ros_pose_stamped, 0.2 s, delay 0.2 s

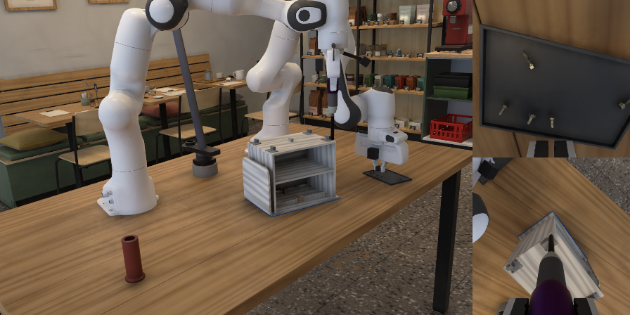R 530 97 1129, 0 0 -100, 58 -81 0, 36. L 557 346 800, 0 0 -100, 99 -11 0, 5. Camera 1325 -1063 1343, -70 65 -30, 69 72 -6
right_pose: {position: {x: 0.5302, y: 0.0965, z: 1.1292}, orientation: {x: -0.952, y: -0.305, z: -0.002, w: 0.001}}
right_gripper: {position: 0.0365}
left_pose: {position: {x: 0.5574, y: 0.3458, z: 0.8002}, orientation: {x: 0.745, y: 0.667, z: 0.000, w: 0.001}}
left_gripper: {position: 0.0048}

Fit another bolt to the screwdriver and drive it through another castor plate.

right_pose: {position: {x: 0.5301, y: 0.0967, z: 1.1277}, orientation: {x: -0.952, y: -0.305, z: -0.003, w: 0.002}}
right_gripper: {position: 0.0267}
left_pose: {position: {x: 0.5576, y: 0.3454, z: 0.7987}, orientation: {x: 0.745, y: 0.667, z: -0.019, w: 0.016}}
left_gripper: {position: 0.0074}
